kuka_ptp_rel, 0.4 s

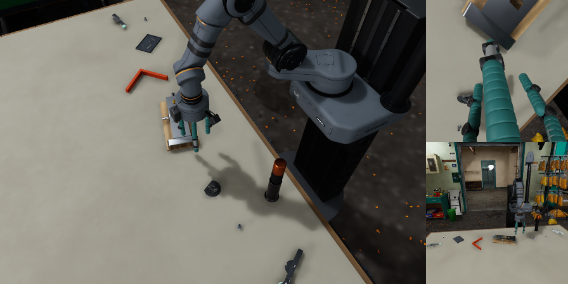R joints 33 -32 30 124 -8 30 13, 497 -96 91, 0 0 -100, -39 -92 0, 82. Torso joints 732. Base. Camera 742 564 1025, -25 -53 -81, -90 44 -2

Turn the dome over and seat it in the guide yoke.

PTP_REL {A1 -10.11, A2 -1.23, A3 4.44, A4 -1.71, A5 0.46, A6 -3.26, A7 18.14}
